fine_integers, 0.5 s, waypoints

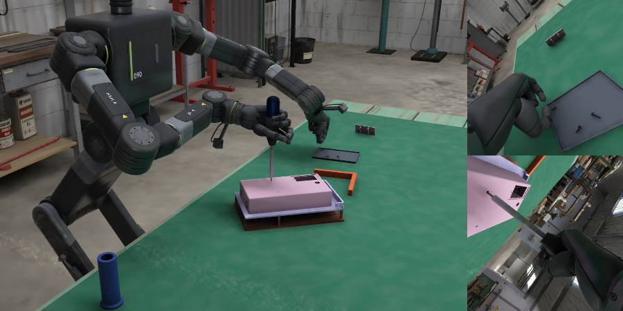R 526 -20 226, 86 -50 -12, 48 86 -16, 0, tips 16 47 122, 23 58 124, 6 53 124, -10 37 75, -22 36 73. L 440 493 35, -1 9 -100, 12 -99 -9, 2, tips 18 -35 106, 18 -60 108, 7 -43 74, -10 -40 66, -21 -39 59. Base. Camera 1086 -1271 719, -46 81 -37, 87 49 -1
52586,-2006,22649,3118,16888,-5103,0,1629,4703,12236,2308,5789,12396,648,5300,12447,-992,3727,7545,-2232,3589,7301,43972,49255,3518,-30495,-1850,58,205,1760,-3463,10633,1833,-6017,10763,666,-4318,7434,-971,-3995,6602,-2097,-3936,5939,0,0,0

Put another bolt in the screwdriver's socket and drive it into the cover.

52586,-2051,22904,3189,17102,-5029,35,1619,5341,11975,2283,5634,12344,612,4974,12311,-1010,4122,6567,-2142,3940,5965,43973,49257,3516,-30499,-1850,54,213,1752,-3424,10651,1823,-6088,10780,664,-4328,7381,-974,-3987,6598,-2081,-3945,5941,25,-51,-3
